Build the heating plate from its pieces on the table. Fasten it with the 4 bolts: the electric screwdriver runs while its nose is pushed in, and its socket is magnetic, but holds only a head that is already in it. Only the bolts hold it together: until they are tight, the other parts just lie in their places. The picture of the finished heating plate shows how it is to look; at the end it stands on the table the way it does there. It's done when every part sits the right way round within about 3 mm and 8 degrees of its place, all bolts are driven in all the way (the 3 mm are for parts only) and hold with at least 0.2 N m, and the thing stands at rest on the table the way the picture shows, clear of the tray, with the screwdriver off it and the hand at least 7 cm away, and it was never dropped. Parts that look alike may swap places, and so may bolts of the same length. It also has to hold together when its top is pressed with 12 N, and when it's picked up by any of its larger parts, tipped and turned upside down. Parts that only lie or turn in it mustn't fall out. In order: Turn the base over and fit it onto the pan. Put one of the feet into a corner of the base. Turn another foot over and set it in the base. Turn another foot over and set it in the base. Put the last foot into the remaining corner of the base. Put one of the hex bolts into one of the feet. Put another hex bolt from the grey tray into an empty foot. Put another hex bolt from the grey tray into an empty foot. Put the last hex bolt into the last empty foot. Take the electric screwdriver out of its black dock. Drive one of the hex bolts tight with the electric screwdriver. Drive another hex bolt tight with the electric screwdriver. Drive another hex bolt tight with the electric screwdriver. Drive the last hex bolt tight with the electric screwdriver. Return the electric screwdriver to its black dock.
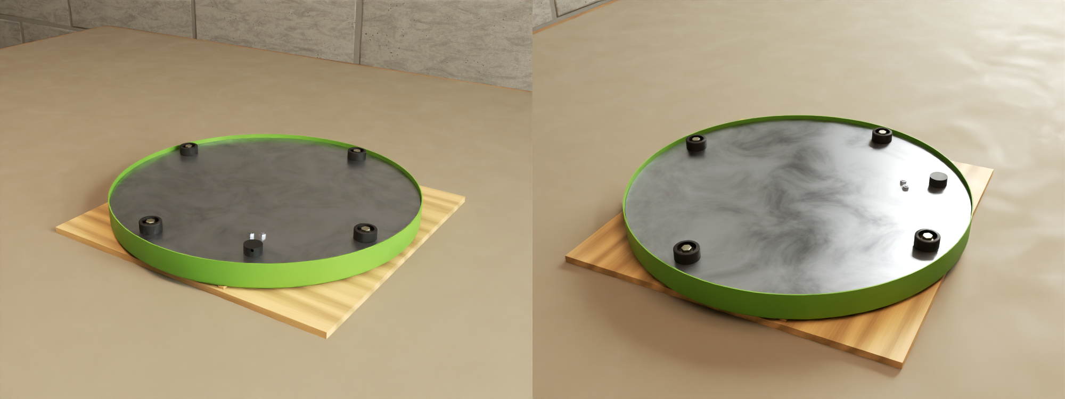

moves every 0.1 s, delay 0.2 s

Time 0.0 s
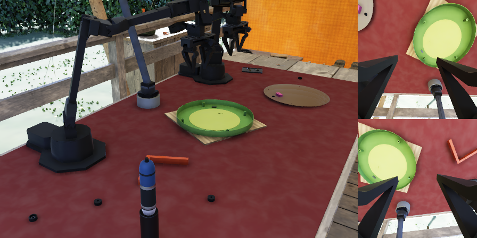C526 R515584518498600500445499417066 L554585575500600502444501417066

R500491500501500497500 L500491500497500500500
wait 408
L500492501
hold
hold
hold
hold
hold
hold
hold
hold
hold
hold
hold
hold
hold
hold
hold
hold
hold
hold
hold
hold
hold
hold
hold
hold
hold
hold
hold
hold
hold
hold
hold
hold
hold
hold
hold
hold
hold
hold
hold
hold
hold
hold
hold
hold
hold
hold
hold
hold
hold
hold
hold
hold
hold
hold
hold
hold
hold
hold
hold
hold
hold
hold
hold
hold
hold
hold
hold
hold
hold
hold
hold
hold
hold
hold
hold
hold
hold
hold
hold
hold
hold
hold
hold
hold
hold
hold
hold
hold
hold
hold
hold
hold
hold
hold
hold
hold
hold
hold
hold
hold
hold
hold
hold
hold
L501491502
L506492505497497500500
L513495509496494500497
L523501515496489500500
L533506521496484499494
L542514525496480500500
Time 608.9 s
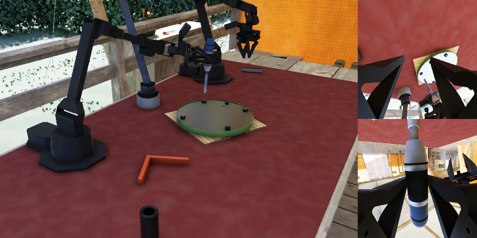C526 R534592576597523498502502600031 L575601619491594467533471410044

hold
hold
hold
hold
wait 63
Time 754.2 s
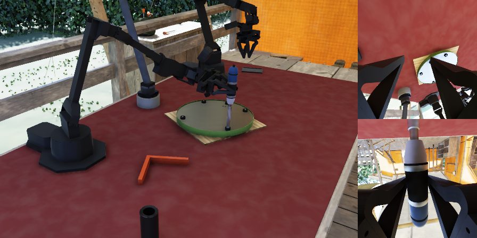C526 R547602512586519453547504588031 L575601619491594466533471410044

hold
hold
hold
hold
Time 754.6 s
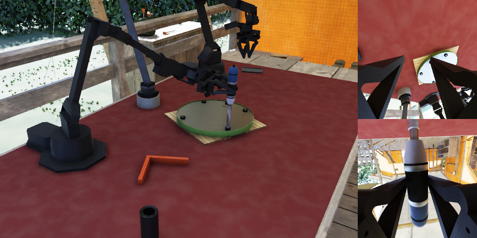C526 R547602512586519453547504588031 L575601619491594466533471410044

hold
hold
hold
hold
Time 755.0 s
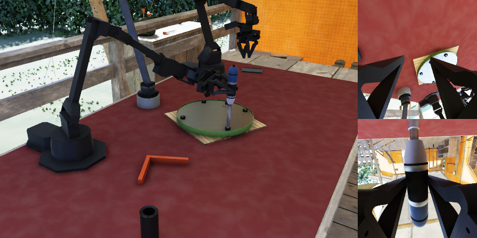C526 R547602512586519453547504588031 L575601619491594466533471410044

hold
hold
hold
hold
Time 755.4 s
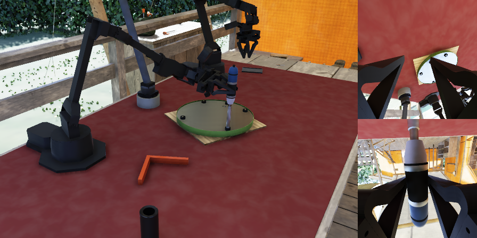C526 R547602512586519453547504588031 L575601619491594466533471410044

R499505498
R498506498
R498507498
hold
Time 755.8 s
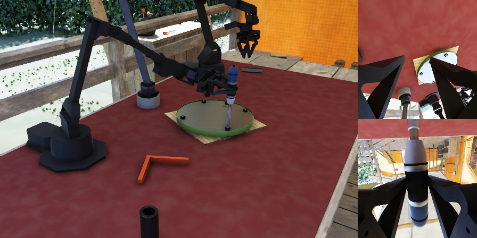C526 R547602512586519453547504588031 L575601619491594466533471410044

R498507498499500502500
R498508498
hold
hold
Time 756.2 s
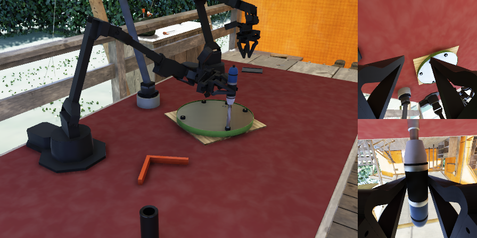C526 R547602512586519453547504588031 L575601619491594466533471410044

hold
R498508497
hold
R498508497
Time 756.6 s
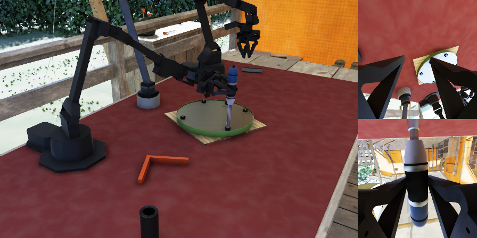C526 R547603513587519454546505589031 L575601619491594466533471410044

R498508497
R498509497500501503500
hold
hold
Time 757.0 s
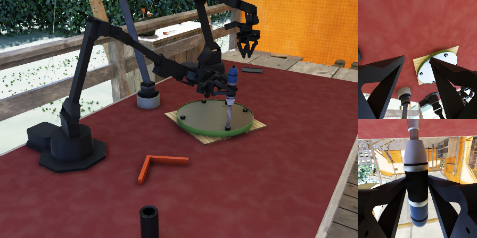C526 R547603513587519454546505589031 L575601619491594466533471410044

hold
R498509497
hold
R498509496
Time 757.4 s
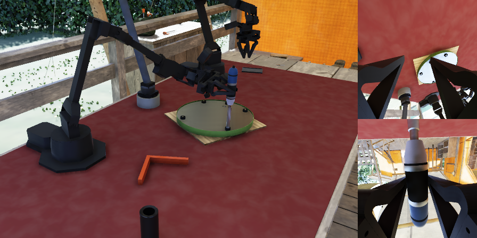C526 R547603513587519454546505589031 L575601619491594466533471410044

R498509496
hold
R498510496
hold
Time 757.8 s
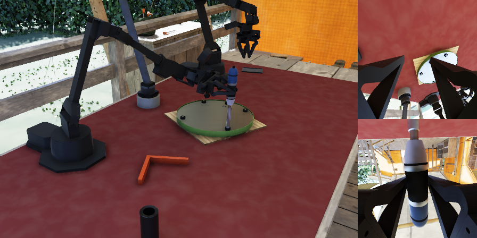C526 R547603513587519454546505589031 L575601619491594466533471410044

hold
R498510496
hold
hold
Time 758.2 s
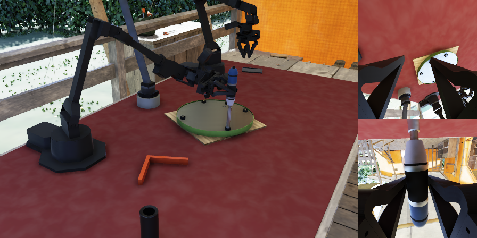C526 R547603513587519454546505589031 L575601619491594466533471410044

R498510496
hold
hold
hold
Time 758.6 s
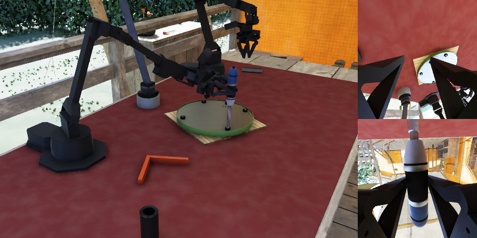C526 R547603513587519454546505589031 L575601619491594466533471410044

hold
hold
hold
hold
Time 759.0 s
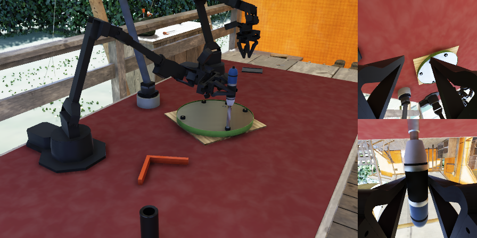C526 R547603513587519454546505589031 L575601619491594466533471410044

hold
hold
hold
hold
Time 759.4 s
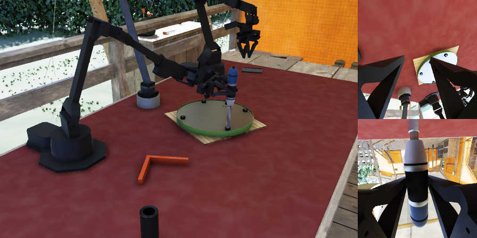C526 R547603513587519454546505589031 L575601619491594466533471410044

hold
hold
hold
hold
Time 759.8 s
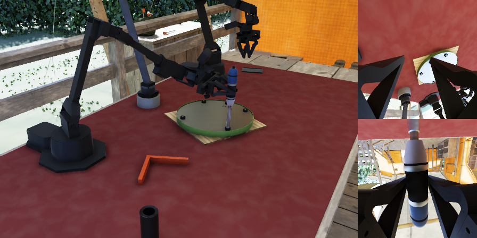C526 R547603513587519454546505589031 L575601619491594466533471410044

hold
hold
hold
hold
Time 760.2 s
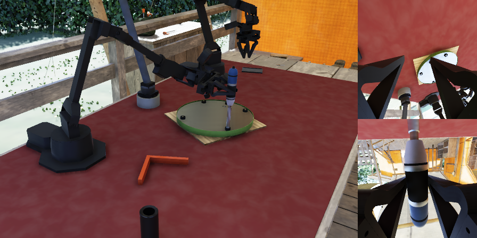C526 R547603513587519454546505589031 L575601619491594466533471410044

hold
hold
hold
hold
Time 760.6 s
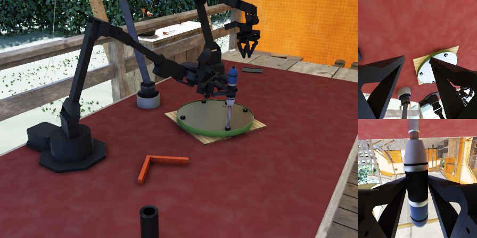C526 R547603513587519454546505589031 L575601619491594466533471410044

hold
hold
hold
hold
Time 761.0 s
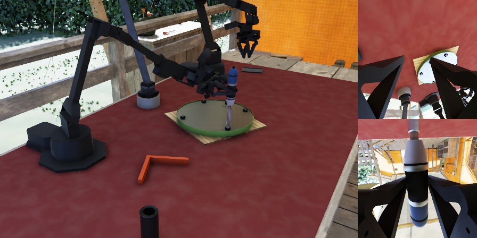C526 R547603513587519454546505589031 L575601619491594466533471410044

hold
hold
hold
hold
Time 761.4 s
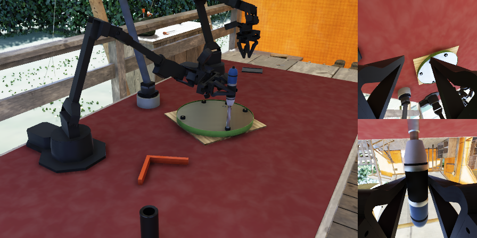C526 R547603513587519454546505589031 L575601619491594466533471410044

hold
hold
hold
hold
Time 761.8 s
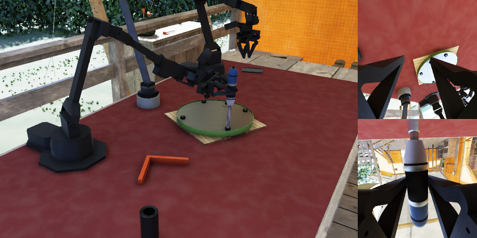C526 R547603513587519454546505589031 L575601619491594466533471410044

hold
hold
hold
hold
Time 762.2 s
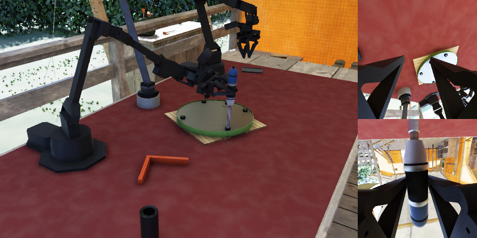C526 R547603513587519454546505589031 L575601619491594466533471410044

hold
hold
hold
hold
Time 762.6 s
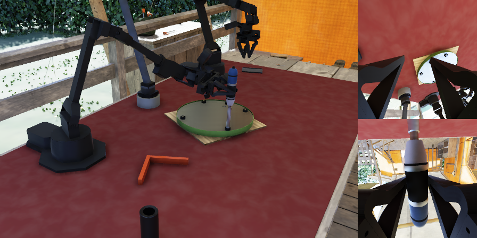C526 R547603513587519454546505589031 L575601619491594466533471410044

hold
hold
hold
hold
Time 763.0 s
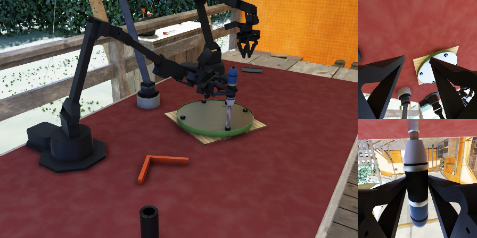C526 R547603513587519454546505589031 L575601619491594466533471410044

hold
hold
hold
hold
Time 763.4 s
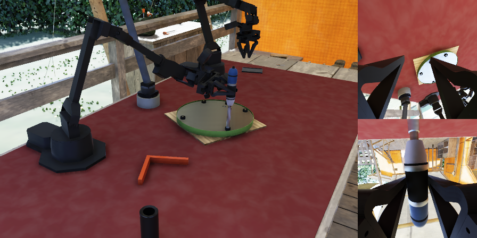C526 R547603513587519454546505589031 L575601619491594466533471410044

hold
R498509496
R498507496500501502500
R499502496501501501500
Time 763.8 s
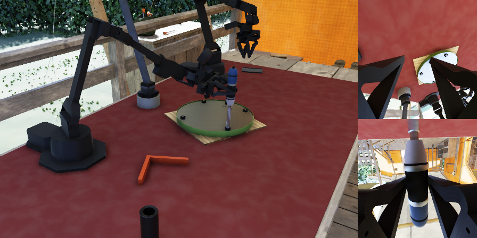C526 R547603513587519454546505589031 L575601619491594466533471410044

R499494496501501500500
R500485496502501498500
R501476497502501496500
R502470497502501495500
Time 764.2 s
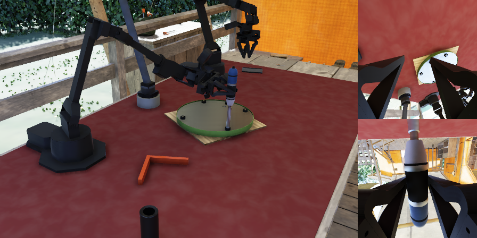C526 R547603513587519454546505589031 L575601619491594466533471410044

R503464498
R502456497
R499448493502501494500
R493444484502503494500
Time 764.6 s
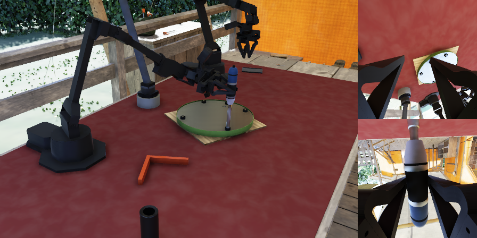C526 R547602512586520454547504588031 L575601619491594466533471410044

R486450471502507494500
R478459457501511496500
R471466444500515496500
R468470436500517496500
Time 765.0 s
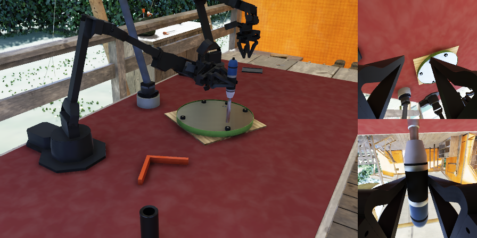C526 R545593509585519451549504587031 L575601619491594466533471410044

R467471433500517496500
R466472432500517496500
R465472433500517496500
R465473433500517496500
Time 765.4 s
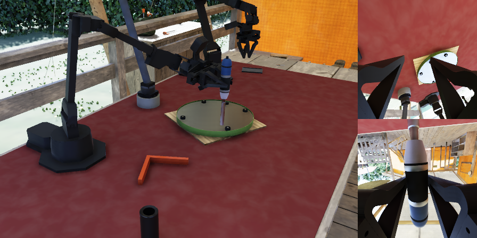C526 R536590490575519437563505577031 L575601619491594466533471410044

R465473434499517496500
R465473434499517497500
R464473434499517497500
R464473434499517496500
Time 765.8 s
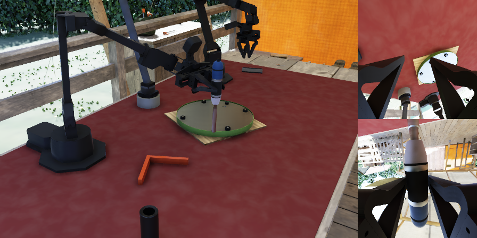C526 R526586470563519425576505565031 L575601619491594466533471410044

R464474434499517496500
R465475434499517496500
R464475435498517496500
R465474436498517496500
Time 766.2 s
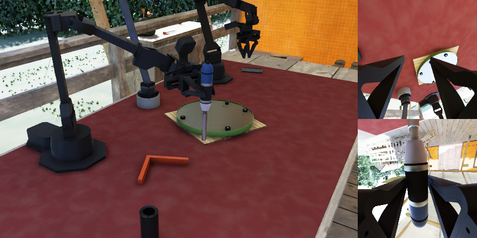C526 R515583450548519415586506550031 L575601619491594466533471410044

R466470436498516495500
R469469436498516495500
R471470435498516495500
R472471435497516496500
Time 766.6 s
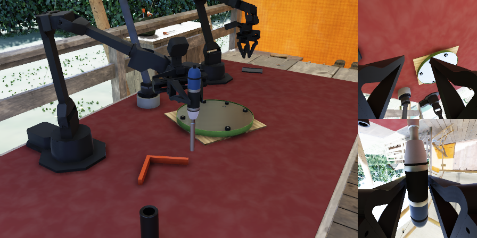C526 R505580430532519407594506534031 L575601619491594466533471410044

R470473436497516496500
R469475436497516497500
R469475435497516497500
R469474435497516497500
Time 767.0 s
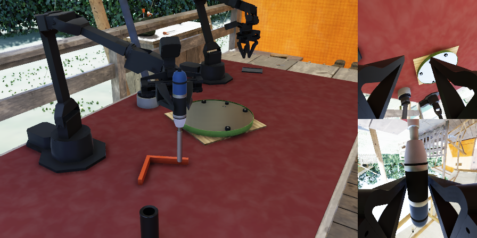C526 R496575411515518403599505516031 L575601619491594466533471410044

R470475436497516498500
R473477441496515498500
R477481451496512498500
R483489463495509498500
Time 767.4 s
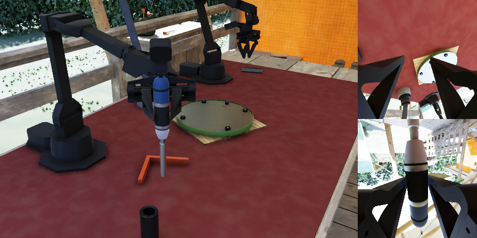C526 R486572391498518402600505499031 L575601619491594466533471410044

R489499477496505499500
R494505488497503499500
R498503495
R499501498
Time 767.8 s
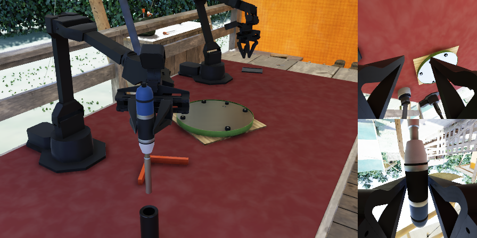C526 R480574380488517402599505489031 L575601619491594466533471410044

R498496499497500500500
R498493499
hold
hold
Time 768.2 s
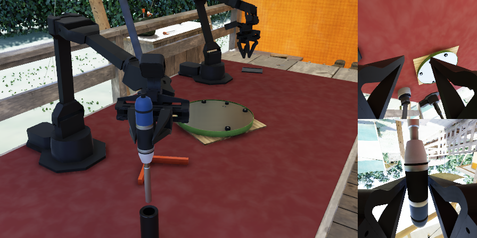C526 R480577379488517402599505488031 L575601619491594466533471410044

hold
hold
hold
hold
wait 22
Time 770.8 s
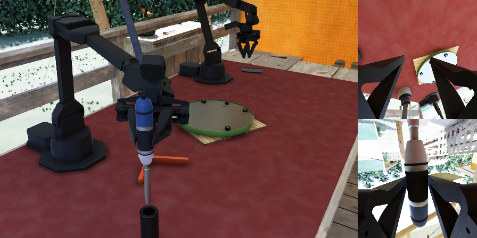C526 R480577379488517402599505488031 L575601619491594466533471410044

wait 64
R499489499
R499492500497500499500
R501497501
R502502503
R503509503
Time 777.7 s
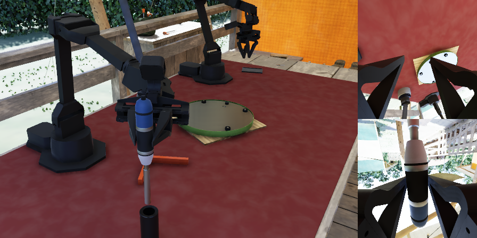C526 R480578379488517402599505488031 L575601619491594466533471410044

R503515503
R503522502
R501528501
R501531501
